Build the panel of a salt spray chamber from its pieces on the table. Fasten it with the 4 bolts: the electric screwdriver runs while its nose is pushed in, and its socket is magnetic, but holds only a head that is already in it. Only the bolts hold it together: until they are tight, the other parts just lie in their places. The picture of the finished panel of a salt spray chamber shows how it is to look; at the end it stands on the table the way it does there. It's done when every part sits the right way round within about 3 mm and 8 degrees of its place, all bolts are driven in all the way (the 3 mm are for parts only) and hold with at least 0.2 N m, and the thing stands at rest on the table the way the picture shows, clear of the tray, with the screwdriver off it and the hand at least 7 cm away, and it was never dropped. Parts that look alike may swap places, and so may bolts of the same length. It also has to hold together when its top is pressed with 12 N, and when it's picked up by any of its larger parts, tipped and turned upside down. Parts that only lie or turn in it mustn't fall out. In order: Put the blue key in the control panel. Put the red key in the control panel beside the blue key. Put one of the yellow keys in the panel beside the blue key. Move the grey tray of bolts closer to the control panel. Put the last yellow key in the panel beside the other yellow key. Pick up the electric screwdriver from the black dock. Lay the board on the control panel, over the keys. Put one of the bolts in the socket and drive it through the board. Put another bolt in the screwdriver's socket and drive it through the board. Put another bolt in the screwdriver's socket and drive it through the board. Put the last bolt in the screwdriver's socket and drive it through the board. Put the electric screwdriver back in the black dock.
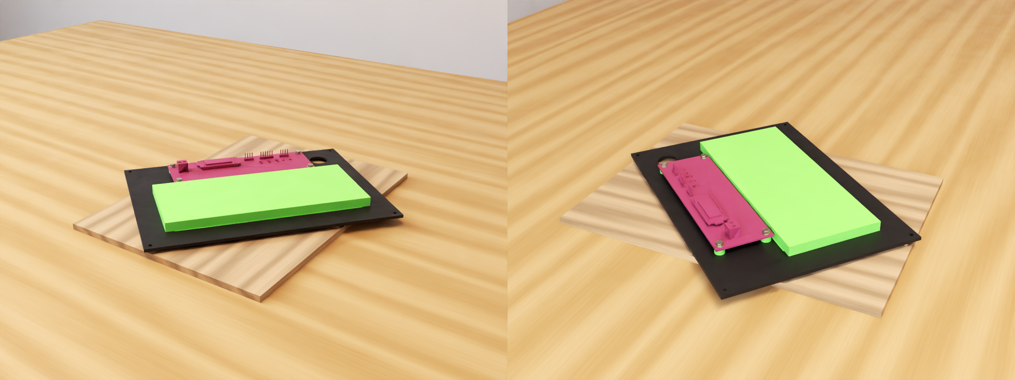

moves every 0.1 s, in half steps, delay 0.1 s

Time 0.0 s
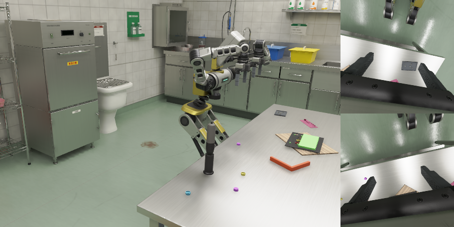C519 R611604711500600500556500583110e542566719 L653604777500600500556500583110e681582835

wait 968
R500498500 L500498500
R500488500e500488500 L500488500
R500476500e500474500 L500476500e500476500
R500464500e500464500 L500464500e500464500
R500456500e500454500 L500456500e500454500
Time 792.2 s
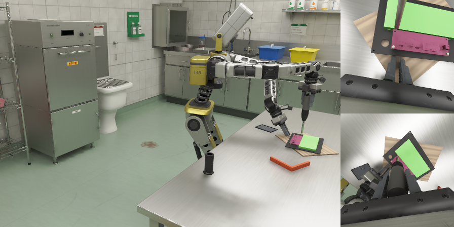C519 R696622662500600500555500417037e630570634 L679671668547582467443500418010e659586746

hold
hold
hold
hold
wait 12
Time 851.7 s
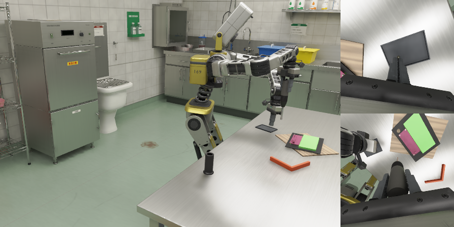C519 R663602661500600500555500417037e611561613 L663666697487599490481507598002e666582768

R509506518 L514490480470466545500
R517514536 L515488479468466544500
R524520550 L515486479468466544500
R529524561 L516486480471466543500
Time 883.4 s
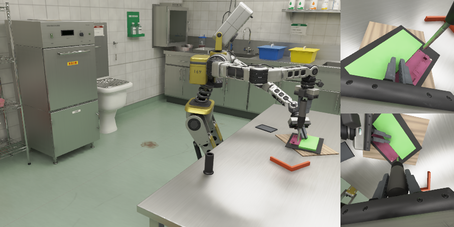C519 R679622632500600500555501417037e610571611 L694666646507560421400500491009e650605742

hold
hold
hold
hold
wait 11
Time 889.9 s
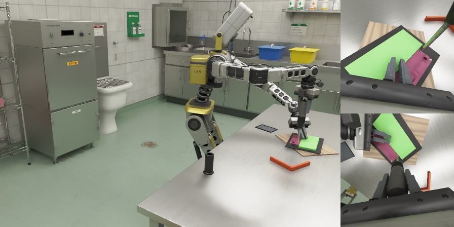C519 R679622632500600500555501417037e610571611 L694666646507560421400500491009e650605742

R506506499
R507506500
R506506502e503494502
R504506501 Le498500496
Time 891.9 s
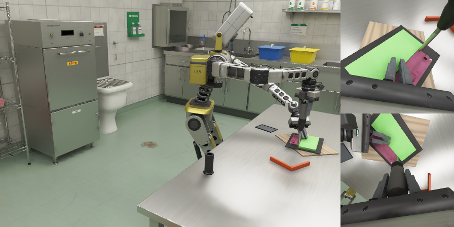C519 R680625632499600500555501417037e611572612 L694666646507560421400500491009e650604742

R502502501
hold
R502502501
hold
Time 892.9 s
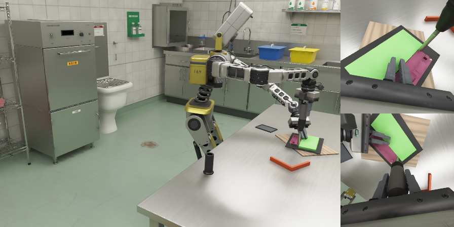C519 R680626632499600500555500417037e611572612 L694666646507560421400500491009e650604742

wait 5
R503504499
R503506499
R501508498
R500510500
hold
R503508499
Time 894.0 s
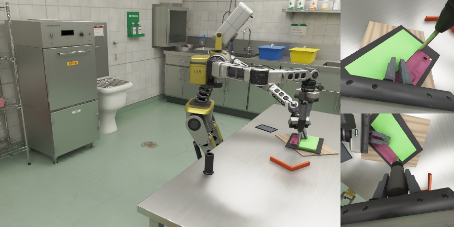C519 R680627632500600500555500417037e611573612 L694666646507560421400500491009e650604742

R503508499
hold
hold
hold
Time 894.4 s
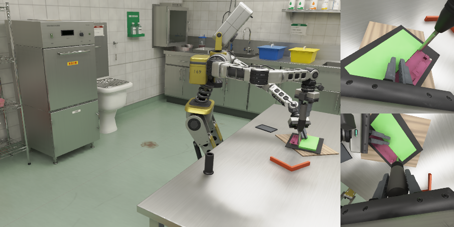C519 R680627632499600500555500417037e611573612 L694666646507560421400500491009e650604742

hold
R501508498
R501510498
hold
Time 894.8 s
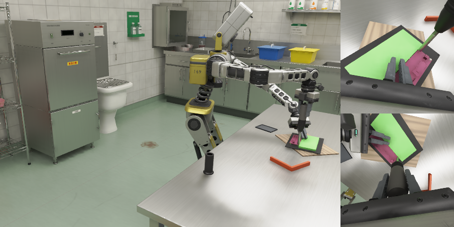C519 R680627632500600500555500417037e611573612 L694666646507560421400500491009e650604742

R503510499
hold
R503510499
hold
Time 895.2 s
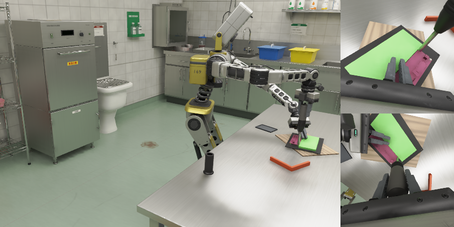C519 R680627632499600500555500417037e611573612 L694666646507560421400500491009e650604742

R502510501
hold
R501512498
hold
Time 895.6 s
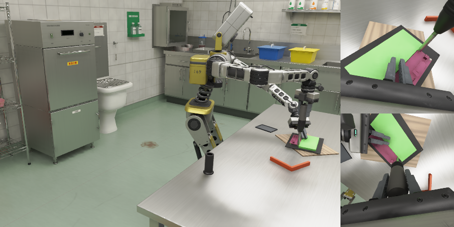C519 R680628632499600500555500417037e611573612 L694666646507560421400500491009e650604742

hold
hold
hold
R503510499
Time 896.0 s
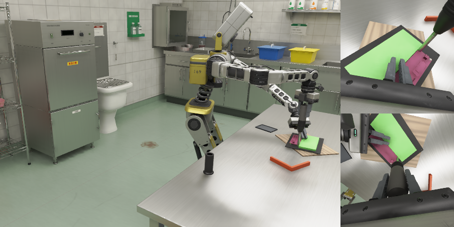C519 R680628632500600500555500417037e611573612 L694666646507560421400500491009e650604742

hold
hold
R500512500
hold
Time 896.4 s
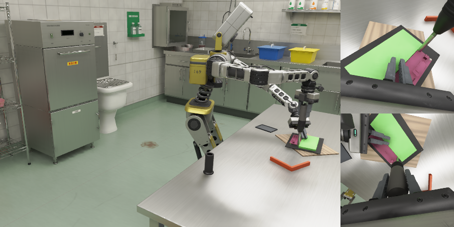C519 R680628632500600500555500417037e611573612 L694666646507560421400500491009e650604742

R503510499
hold
hold
hold
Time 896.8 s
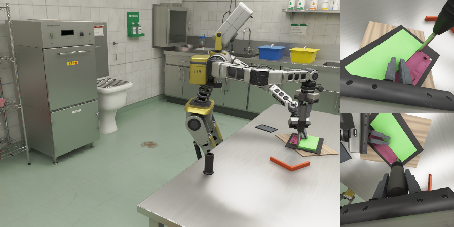C519 R680628632499600500555500417037e612573612 L694666646507560421400500491009e650604742

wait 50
R503504499
R503498499
R503494499
R501492498
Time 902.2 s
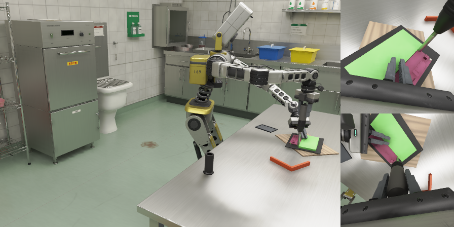C519 R680627632499600500555500417037e612573612 L694666646507560421400500491009e650604742

R501488498
R502482501
R503478502
R500482500
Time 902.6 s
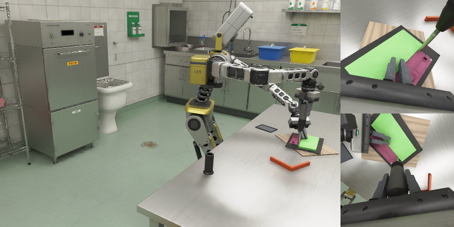C519 R680625632500600501555500417037e611572612 L695666646507560421400500491009e650604742

R498486499
R491490503
R478494511
R467496516
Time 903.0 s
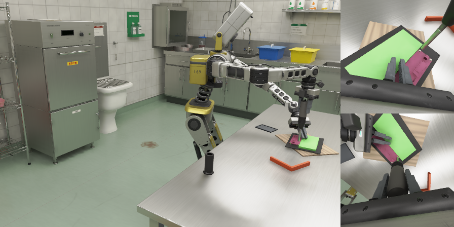C519 R679622633500600500555500416037e609571611 L694666646507560421400500491009e650604742

R462500520
R469506517500500500500
R484514509
R498516503
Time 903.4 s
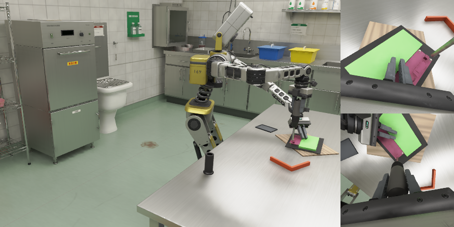C519 R672623636501600500555500416037e606572608 L694666646507560421400500491009e650604742

R500512500500500500500
R500506500
hold
hold
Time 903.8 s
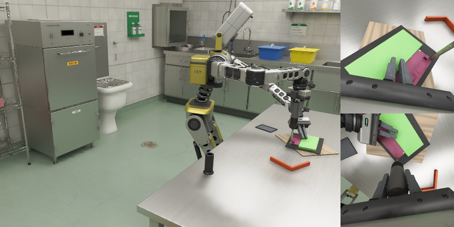C519 R672626637501600500555500417037e605573608 L694666646507560421400500491009e650604742

hold
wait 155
R498498499
R497500498
R497502498
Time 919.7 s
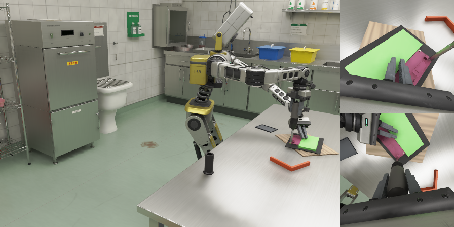C519 R671626637501600500555500417037e605573607 L694666646507560421400500491009e650604742

hold
hold
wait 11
R501496503
hold
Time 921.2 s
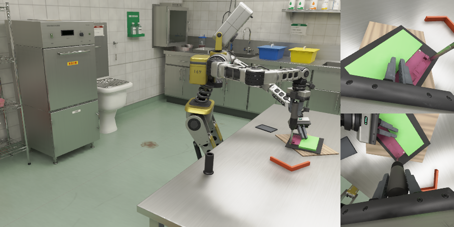C519 R671626637501600500555500417037e605573607 L694666646507560421400500491009e650604742

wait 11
R501498498
hold
R501500496
hold
hold
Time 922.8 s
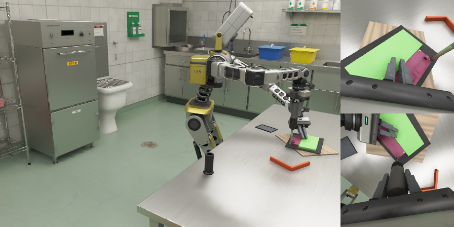C519 R671626636501600500555500417037e605573607 L694666646507560421400500491009e650604742

hold
hold
hold
hold
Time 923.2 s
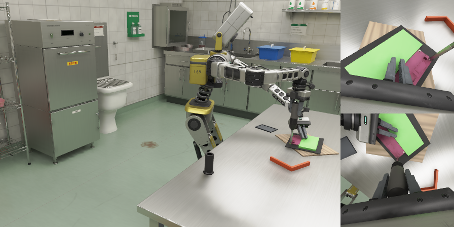C519 R671626636501600500555500417037e604573607 L694666646507560421400500491009e650604742

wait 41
R502498501
R502500501
hold
hold
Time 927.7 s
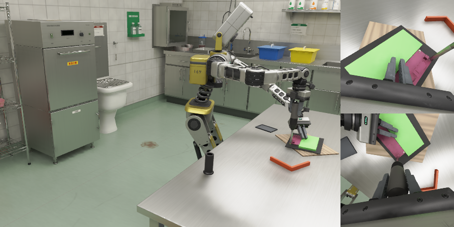C519 R671626636501600500555500417037e605573607 L694666646507560421400500491009e650604742

hold
hold
hold
hold
hold
hold
hold
hold
hold
R500500500
R500502500
R500504500
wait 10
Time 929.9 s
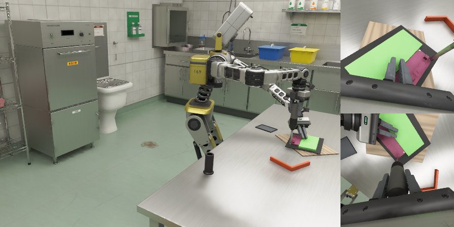C519 R671627637501600500555499417037e605573607 L694666646507560421400500491009e650604742

hold
R503504499
R503506499
R503508499
R500508500
hold
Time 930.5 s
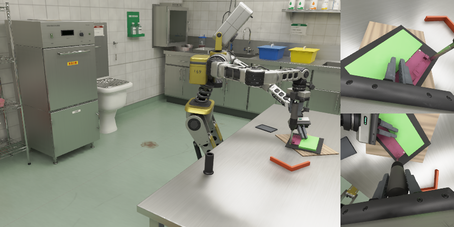C519 R671627637501600500555500417037e605573607 L694666646507560421400500491009e650604742

R501506498
R501506498
R501508498
hold
